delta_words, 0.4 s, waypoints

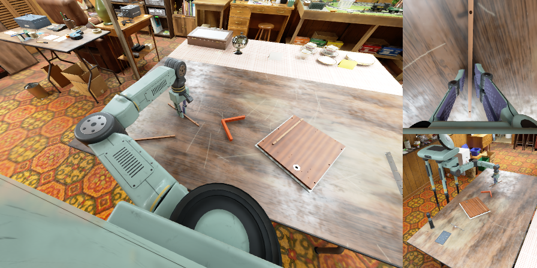R -106 525 542, 0 100 0, -68 0 -73, 20. Base. Head 19 53. Camera 1304, 0 80 60, 100 0 0

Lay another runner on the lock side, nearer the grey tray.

R close 20 B500500500
